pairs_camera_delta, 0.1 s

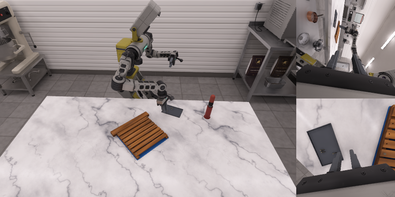R 124 84 1322, 18 82 54, -50 55 -67, 26. L 210 -326 1671, -32 62 -72, -1 -76 -65, 40. Base. Camera 987, -1 -76 -65

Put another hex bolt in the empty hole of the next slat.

R: position x=+13 y=-7 z=+9 rotation rx=-3.5 ry=+14.5 rz=+5.4 | base forward=+0 left=+0 turn_left=+0.0
